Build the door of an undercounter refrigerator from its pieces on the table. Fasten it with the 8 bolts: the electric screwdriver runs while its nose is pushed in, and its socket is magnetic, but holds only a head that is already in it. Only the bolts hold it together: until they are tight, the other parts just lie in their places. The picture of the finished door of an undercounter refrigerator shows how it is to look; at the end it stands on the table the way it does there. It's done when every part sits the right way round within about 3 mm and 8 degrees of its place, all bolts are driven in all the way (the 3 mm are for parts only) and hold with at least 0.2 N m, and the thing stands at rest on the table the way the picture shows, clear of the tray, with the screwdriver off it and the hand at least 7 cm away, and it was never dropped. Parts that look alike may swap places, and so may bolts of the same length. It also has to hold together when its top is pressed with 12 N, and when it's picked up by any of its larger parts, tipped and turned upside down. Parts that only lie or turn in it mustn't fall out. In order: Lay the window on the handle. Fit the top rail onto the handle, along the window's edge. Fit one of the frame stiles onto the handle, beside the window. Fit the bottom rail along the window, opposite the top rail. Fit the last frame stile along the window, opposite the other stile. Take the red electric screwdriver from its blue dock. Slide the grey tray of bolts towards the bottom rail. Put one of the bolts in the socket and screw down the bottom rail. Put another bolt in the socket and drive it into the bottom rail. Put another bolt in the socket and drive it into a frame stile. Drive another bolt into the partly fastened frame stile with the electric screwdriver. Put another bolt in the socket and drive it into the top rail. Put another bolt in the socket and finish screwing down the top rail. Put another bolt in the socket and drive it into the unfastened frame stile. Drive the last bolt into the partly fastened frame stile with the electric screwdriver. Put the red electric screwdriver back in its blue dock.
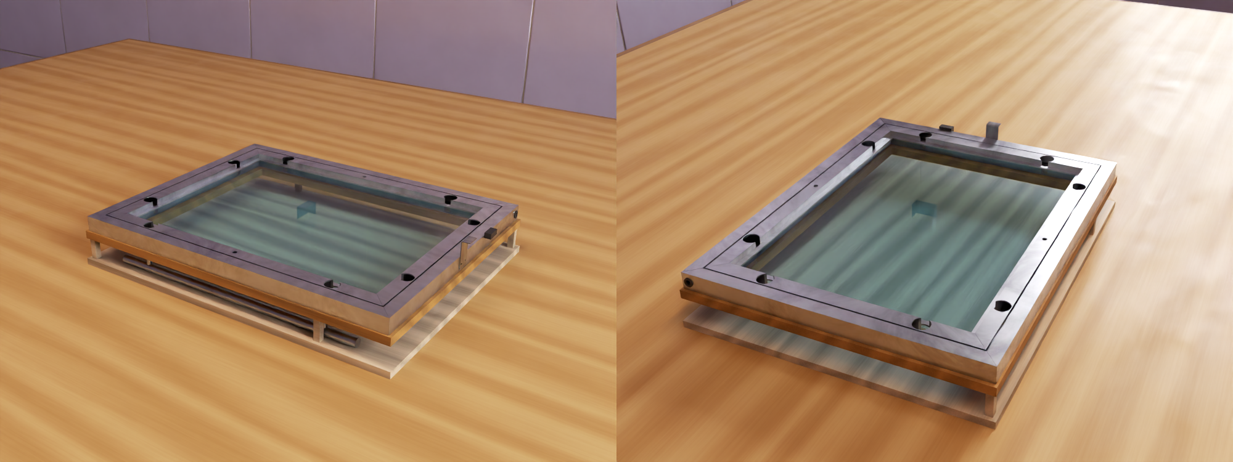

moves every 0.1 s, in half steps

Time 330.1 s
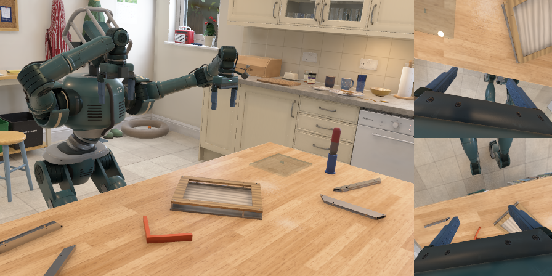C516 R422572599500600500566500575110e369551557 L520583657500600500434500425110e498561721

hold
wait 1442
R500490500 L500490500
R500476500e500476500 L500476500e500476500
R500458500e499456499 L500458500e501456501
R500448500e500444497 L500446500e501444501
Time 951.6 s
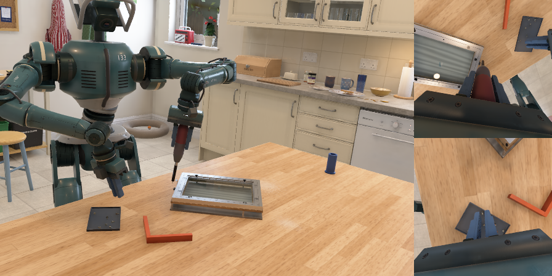C516 R436636544525596515582488443010e349568542 L481601569489599501401489501035e517543638

R490504485490466506500 L510510515498514480500
R491504484490466506500 L506520510498510486500
R491506484488466508500 L504522504
R492506485488466508500 L501516501
R491504487490466506500
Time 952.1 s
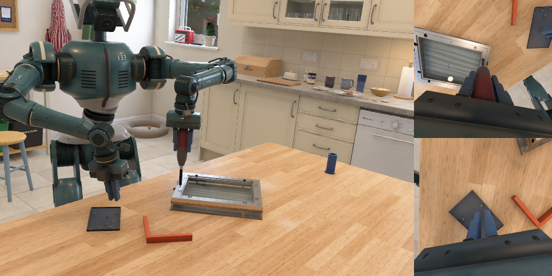C516 R433637540514598512596489473010e353566542 L483605571500600500400500508035e517543638

R490502485490466506500 L499500501
R490502485490466506500
R492502485490466506500
R492504485490466506500
R491506484490468506500
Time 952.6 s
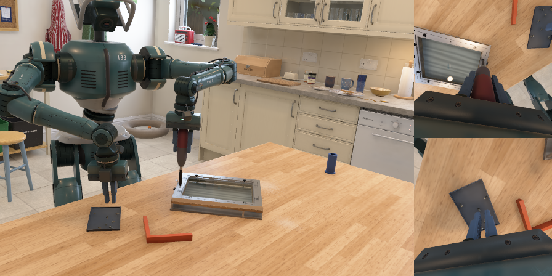C516 R431638536506600506600494505010e356564542 L483605572499600500400499508035e517543639

R493506483490468506500
R494512484491472505500
R495526491494480505500
R496534496496488504500
R499532499
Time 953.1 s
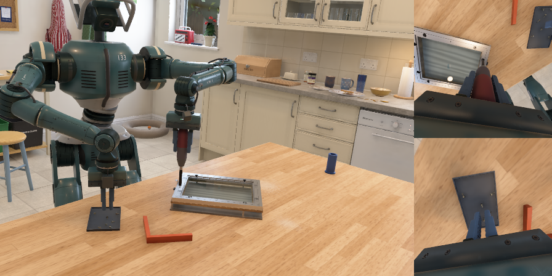C516 R430643533500600500596500526010e358565542 L483605572499600500400499508035e517543639

R499524499
hold
hold
hold
hold
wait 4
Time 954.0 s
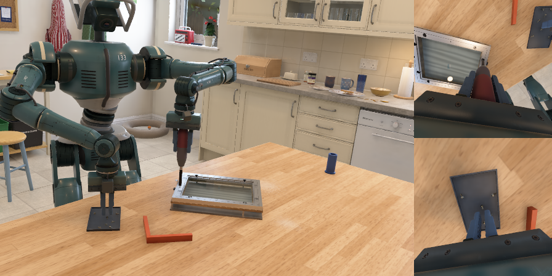C516 R429646532500600499596500527010e359567543 L483605572499600500400499508035e517543639

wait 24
R500502500500500500503
R500504500500500500503
R500506500500500500503
R500508500500500500495
R501510499
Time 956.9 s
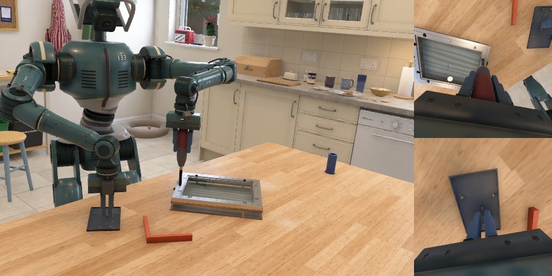C516 R429648532500600499596500527006e359567543 L483605572499600500400499508035e517543639

R501510499
R499510499
R499512499
R499512501
R500508503
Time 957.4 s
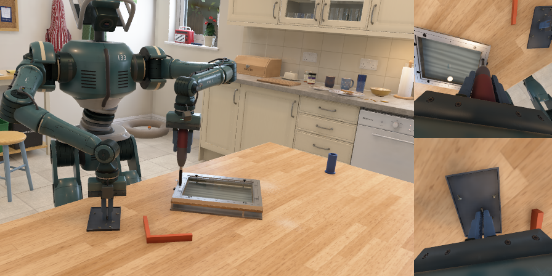C516 R429651532500600500596500527006e360569544 L483605572499600500400499508035e517543639

R500506503
R500506503
R500506500
R500504500501500499500
R500500500500500500500
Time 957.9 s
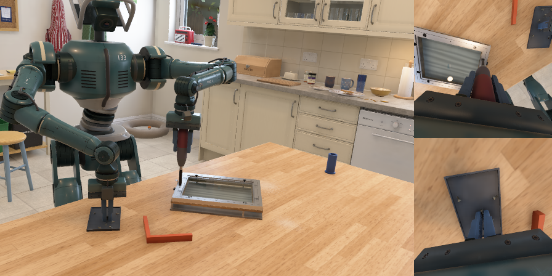C516 R429652533501600500596499527006e360570544 L483605572499600500400499508035e517543639

hold
hold
hold
hold
hold
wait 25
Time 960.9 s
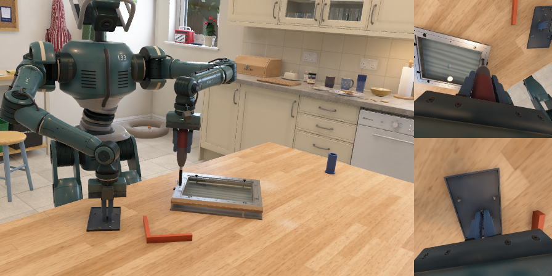C516 R429652533500600499596500527006e360570544 L483605572499600500400499508035e517543639

R500500500500500500495
L500502500
L500510500
L500516500
L500516500
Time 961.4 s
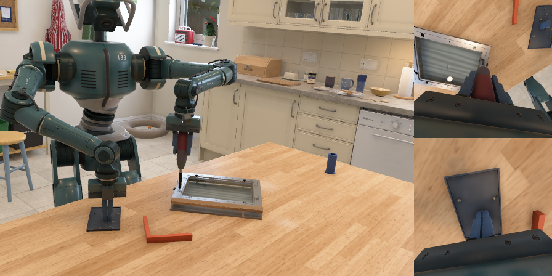C516 R429652533500600500596500527002e360570544 L483608572499600500400499508035e517544638

L501512499
L501508499
L500506500
L500504503
L500504503
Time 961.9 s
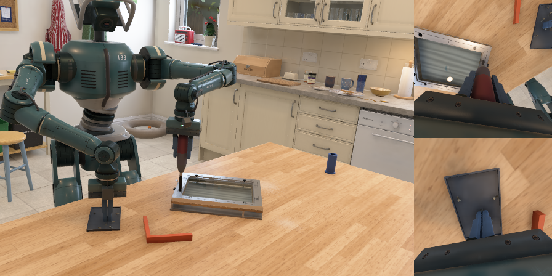C516 R429652533500600500596500527002e360570544 L483610572499600500400499508035e517546638

L500502500
L500502500
L500502500
L500504500
L500502500
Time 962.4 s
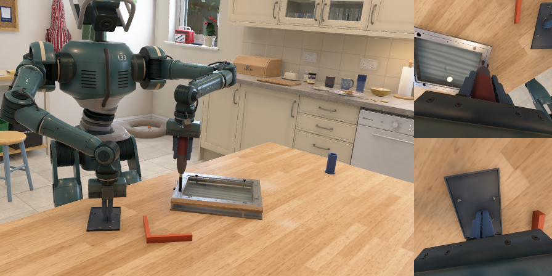C516 R430652533500600500596500527002e360570544 L483612572499600500400499508035e517546638

L500500500
L499500499
hold
L500500500
hold
hold
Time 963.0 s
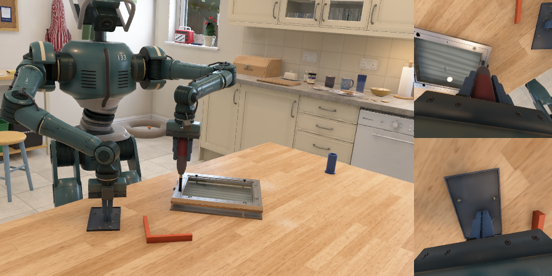C516 R430652533500600500596500527002e360570544 L483612572499600500400499508035e517547638

hold
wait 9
R500498500
R500490500
R501480501501502499500 L500500500
R502466506503508497500 L500504500
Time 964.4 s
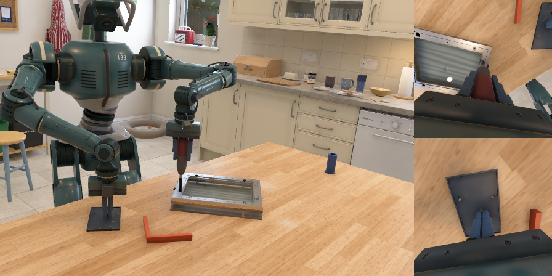C516 R430649533501600500597499526002e360569543 L483613572499600500400499508035e517547638

R504460510506518498500 L499506501
R506468513509526495500 L500510500
R509482516510532494500 L500512500
R510488518510534494500 L500512500
R510492518510536494500
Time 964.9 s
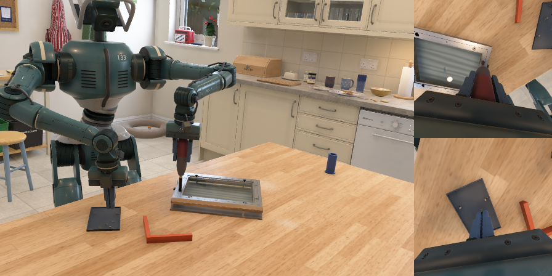C516 R432642537507600507600493499002e357567542 L483613572499600500400499508035e517547638

R512492516512536492500 L501510501
R510492518512536492500 L501510501
R510492515512534492500
R510492515510534494500 L499510501
R512492516510534494500
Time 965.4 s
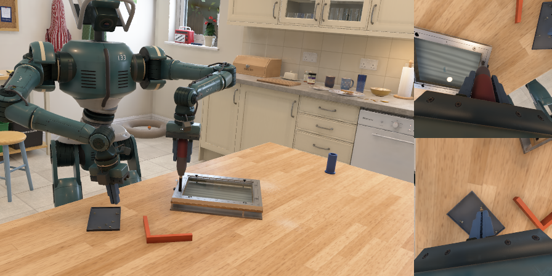C516 R434640541517598513594489467002e353569542 L483614572499600500400499508035e517547638

R512490516510536494500 L501512501
R510490515512536492500
R511490512512534492500
R512490513512534492500
R512488513510534494500 L500512500
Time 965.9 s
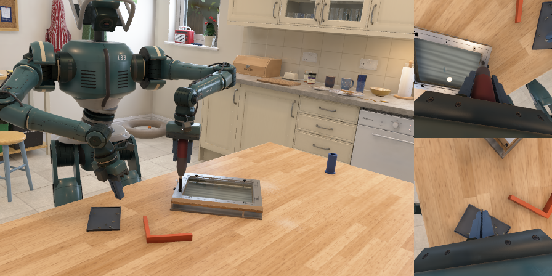C516 R437637545528595516577488437002e349570543 L483614572499600500400499508035e517548638

R510490515510534494500
R512490513510536494500
R511490512512536492500 L500512500
R512490513512534492500 L500514500
R512490513510534494500
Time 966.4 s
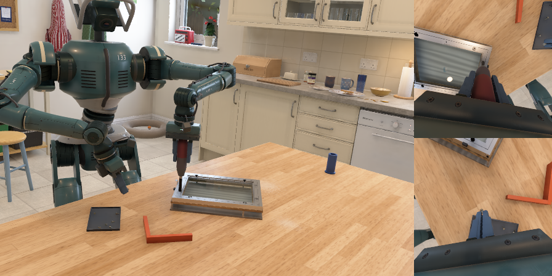C516 R440634549539591514552491415002e345571543 L483614571500600500400500508035e517548638

R511490512510536494500
R511490512512536492500
R511492512512534492500
R511492512510532494500e494500500
R508494509509528495500
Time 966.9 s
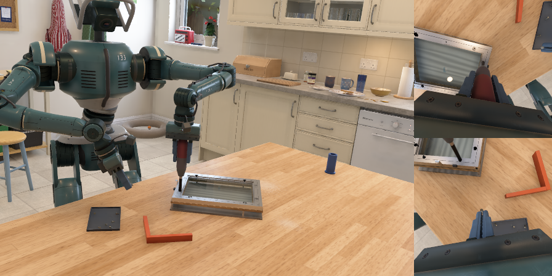C516 R443632552548587509523497403002e342573543 L483614571500600500400499508035e517548638

R505494506506520498500
R505496503504514499500
hold
L499512501
hold
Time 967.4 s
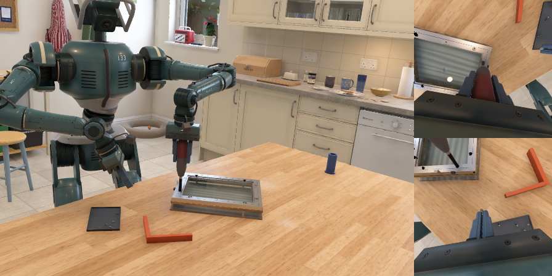C516 R444631553550586507515500401002e342573544 L483614572500600500400500508035e517548638

L500514500
hold
hold
hold
hold
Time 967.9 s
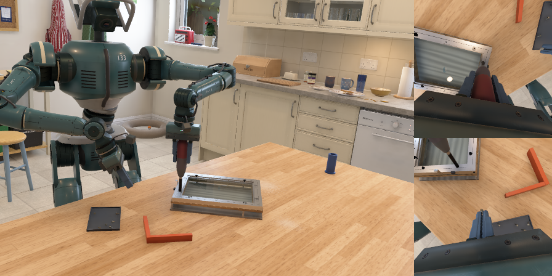C516 R444631553550587507515499401002e342573544 L483614571500600500400500507035e517548638

hold
hold
hold
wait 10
L501506501
L501496501
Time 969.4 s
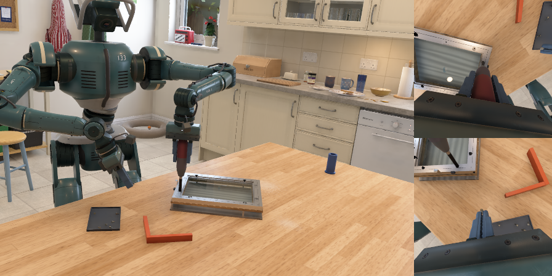C516 R444631553550587507515500401002e342573544 L483614571499600500400499508035e517548638

L501478501
L501458501e501476504
L497440497501496507500
R499500501 L494440490502492514500
L492458485503486521500
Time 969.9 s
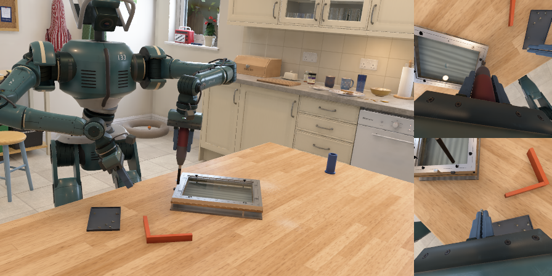C516 R444631553550587507515500401002e342573544 L483603570492600501400492504035e517544639

L491476481503484527500
L490492480502482530500
L490496480502482530500
L490496480502482530500
L491494478501482531500
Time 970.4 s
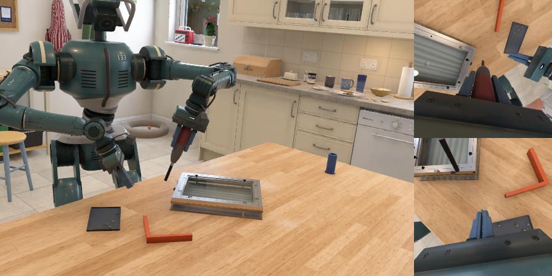C516 R444631553550587507515500401002e342573544 L480601565465594500407466487035e517548638

L491496478502484530500
L491496478502484530500
L491494478502482530500
L491494478502482530500
L490496480502482530500e499518499
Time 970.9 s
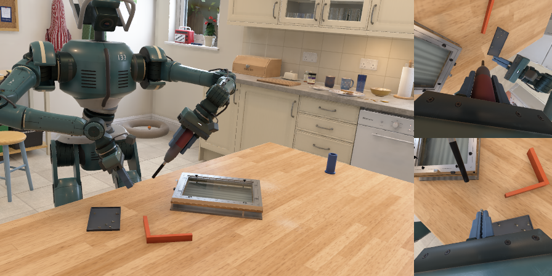C516 R444631553550587507515500401002e342573544 L478600559441581495423442473035e517554637

L488498481501484528500
L484504482501486523500
L477512486502490517500
L474520491501494510500
L478518496
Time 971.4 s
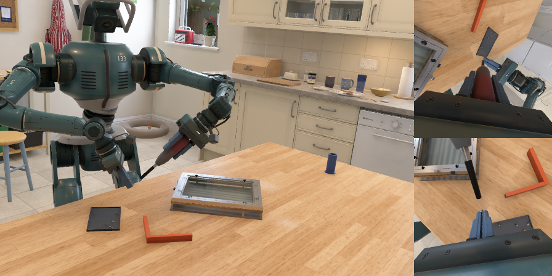C516 R444631553550587507515500401002e342573543 L472603556430571490436432465035e516559636

L485510498
L493504501
hold
hold
hold
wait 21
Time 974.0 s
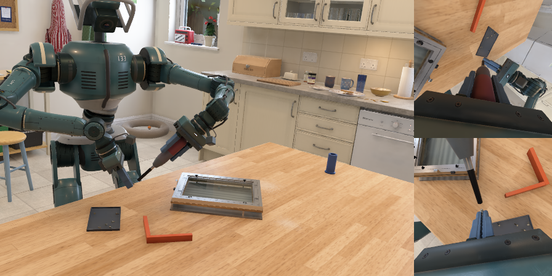C516 R444631553550587507515500401002e342573543 L471604556430571490436432465035e516560636

L500500500500500503500
L499506501498500504500
L496510501500500506500
L496512501498500507500
L496512501498500507500
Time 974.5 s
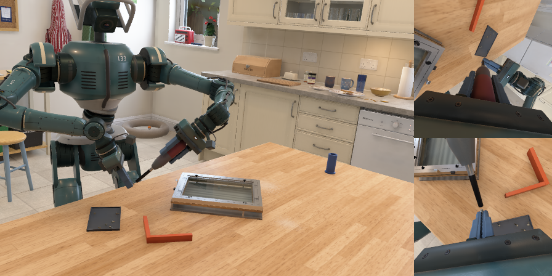C516 R444631553550587507515500401002e342573543 L470607556427568489439429466035e516562636

R500498500 L496508501
L496504501
L496502501
L497502500
hold
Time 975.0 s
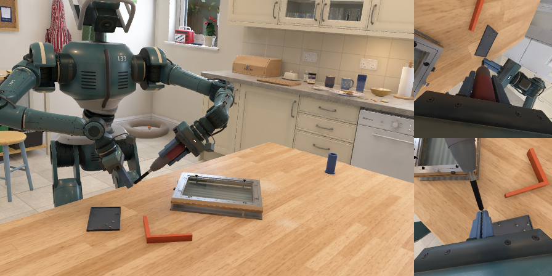C516 R444631553550587507515500401002e342573543 L469608556427567489439428466035e515563637

L499500501
L499500501
hold
L499500499
hold
L497498500
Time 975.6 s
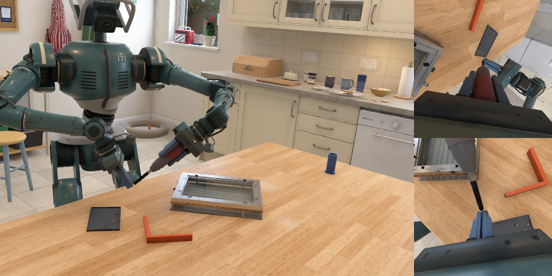C516 R443631553549587507515500401002e342573543 L469608556427567489439428466035e515564636

hold
hold
hold
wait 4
L499500501499502501500
L497500500496504501500
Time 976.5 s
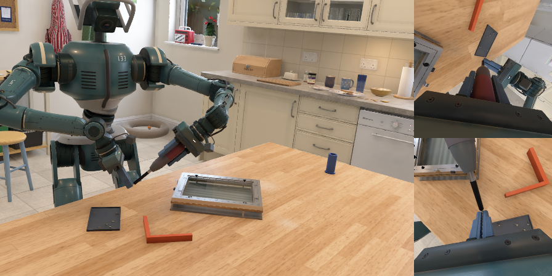C516 R443631553549587507515500401002e342573543 L469608556426567489439428467035e515564636

L497500500492508499500
L497500500485514498500
L497500500479520497500e499500499
L497500500475524496500
L497500500472526495500
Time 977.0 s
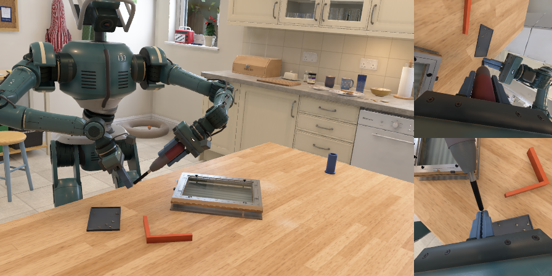C516 R443631553549587507515500401002e342573543 L469608556427567489434426490035e515564636

L497502500472526495500
L497502500472526495500
L499502501472526495500
L499500501472526495500
L499500501472526495500
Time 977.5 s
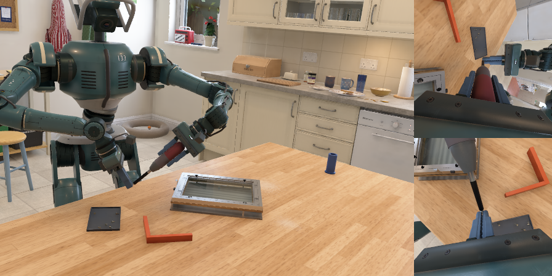C516 R443631553549587507515500401002e342573543 L469608555427567490433430524035e515566636

L497500500472526495500
R500498500 L499502501472526495500
L499500501470526497500e500502503
L499500501472526495500
L499500501472526495500
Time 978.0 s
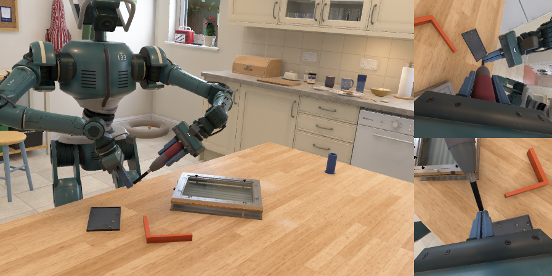C516 R444631553550587507515499401002e342573544 L468608556426567490440443556035e514567637

L499502501472526495500
L500500500473524497500
L500498500476522497500
L500498500480516496500
L500498500487510498500
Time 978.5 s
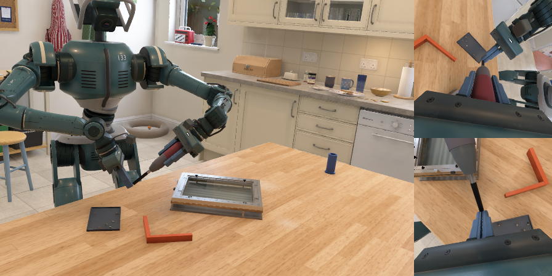C516 R443631553550587507515499401002e342573544 L468608556427567489451458577035e514569637

L501500501493506498500
hold
hold
hold
hold
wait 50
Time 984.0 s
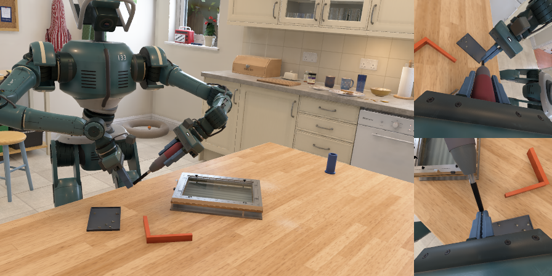C516 R444631553550587507515500401002e342573544 L468608556426567489452460578035e514569637

hold
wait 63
R500500500500500500515
R500500500500500500508
hold
hold
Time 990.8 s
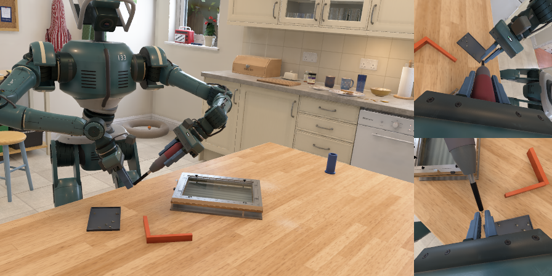C516 R444631553550587507515500401010e342573544 L468608556427567490452460578035e514569637

hold
hold
hold
hold
hold
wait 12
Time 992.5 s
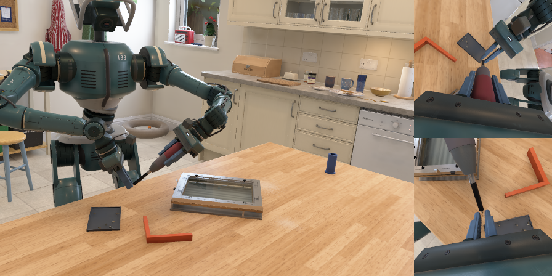C516 R444631553550587507515500401010e342573544 L468608556427567490452460578035e514569637

hold
hold
hold
hold
hold
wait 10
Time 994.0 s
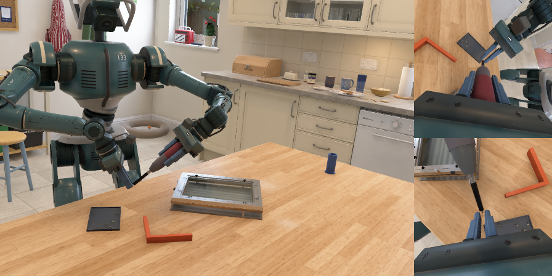C516 R444631553550587507515500401010e342573544 L468608556427567490452460578035e514569637

hold
hold
hold
hold
hold
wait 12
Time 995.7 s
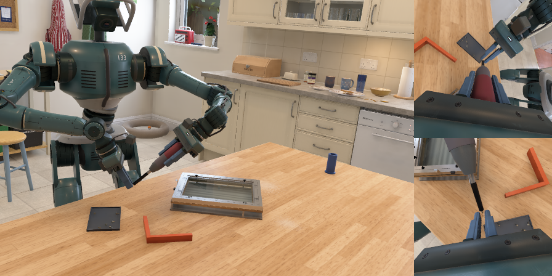C516 R444631553550587507515500401010e342573544 L468608556427567490452460578035e514569637

hold
hold
hold
hold
hold
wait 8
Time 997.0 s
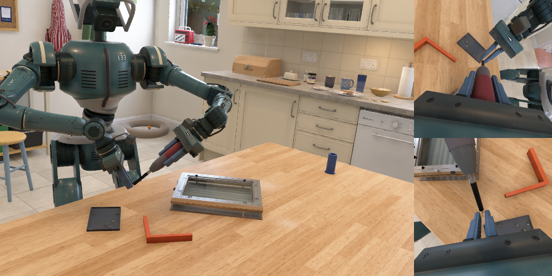C516 R444631553550587507515500401010e342573544 L468608556427567490452460578035e514569637

hold
R496504498 L504492502
R489512496500502500500 L511486504500502500500
R484516488501508504500 L516482515499506493500
R482514476504516510500 L519484531498510486500
R481510466503522516500 L519488545497514479500e520470528
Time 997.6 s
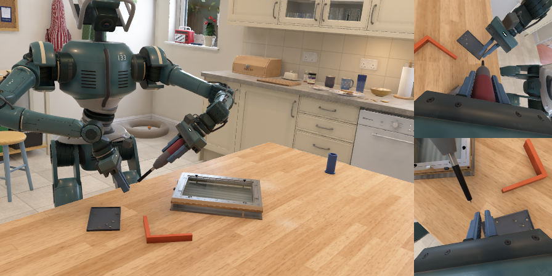C516 R441634550547588505509501400010e341573544 L471605559430571492453463580035e516567639

R478508460503528519500 L519492555497518473500
R478508458504530520500 L516492558496520469500
R478506458504530520500 L516492558496520469500
R480504456504530520500 L516492558496518471500
R478504458504530520500 L518494559496518471500
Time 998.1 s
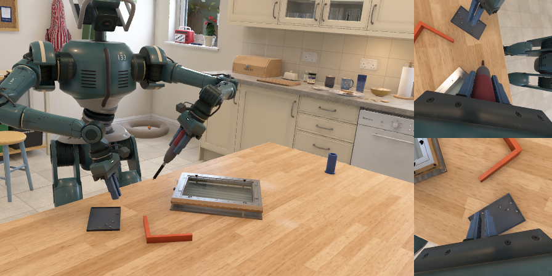C516 R435636539531595499482505402010e344571543 L476604574451587499459479589035e521559648

R477506459504530520500 L518494559498520470500
R477506459504530520500 L518490559496520469500
R477508459504530520500 L518490559496520469500
R478508458506530519500 L518490559498520470500
R478508458506528519500 L519490558498520470500
